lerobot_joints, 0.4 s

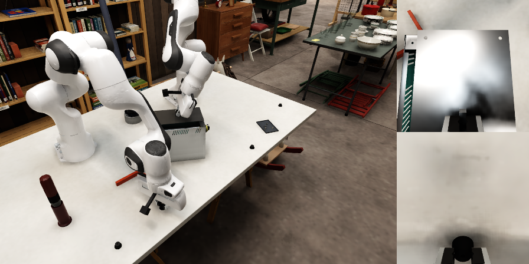R joints 10 33 -2 124 3 23 80, 608 -288 22, -1 0 -100, -97 -26 1, 18. L joints 20 1 20 138 39 47 66, 394 0 219, -28 -38 -88, -81 59 1, 6. Camera 1175 -676 847, -57 58 -58, 72 70 0
{"right_j1.pos": 9.7, "right_j2.pos": 33.5, "right_j3.pos": -1.9, "right_j4.pos": 124.1, "right_j5.pos": 2.9, "right_j6.pos": 22.7, "right_j7.pos": 80.2, "right_grip.pos": 22, "left_j1.pos": 20.1, "left_j2.pos": 0.5, "left_j3.pos": 20.0, "left_j4.pos": 137.5, "left_j5.pos": 39.3, "left_j6.pos": 47.3, "left_j7.pos": 65.8, "left_grip.pos": 8}

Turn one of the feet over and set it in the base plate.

{"right_j1.pos": 9.7, "right_j2.pos": 33.5, "right_j3.pos": -1.9, "right_j4.pos": 124.1, "right_j5.pos": 2.9, "right_j6.pos": 22.7, "right_j7.pos": 80.2, "right_grip.pos": 18, "left_j1.pos": 20.1, "left_j2.pos": 5.5, "left_j3.pos": 19.8, "left_j4.pos": 133.1, "left_j5.pos": 38.1, "left_j6.pos": 46.5, "left_j7.pos": 66.2, "left_grip.pos": 0}
